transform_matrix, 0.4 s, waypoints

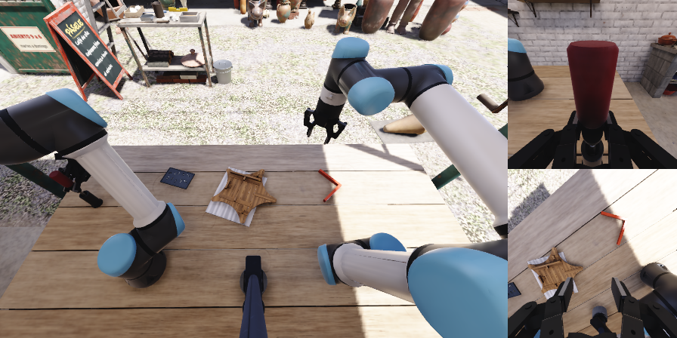R 412 -232 363, 0 1 -100, -58 -82 0, 56. L 335 739 162, -95 1 -31, 0 100 0, 29. Camera -87 -1 855, 59 0 -81, -1 -100 0
right matrix: 0.818 -0.575 0.000 0.412 -0.575 -0.818 0.006 -0.232 -0.004 -0.005 -1.000 0.363; gripper: 0.056
left matrix: -0.313 0.005 -0.950 0.335 -0.001 1.000 0.005 0.739 0.950 0.003 -0.313 0.162; gripper: 0.029

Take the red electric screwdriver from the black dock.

right matrix: 0.818 -0.575 0.000 0.412 -0.575 -0.818 0.007 -0.232 -0.004 -0.006 -1.000 0.363
left matrix: -0.309 0.004 -0.951 0.336 -0.001 1.000 0.004 0.735 0.951 0.002 -0.309 0.221; gripper: 0.000
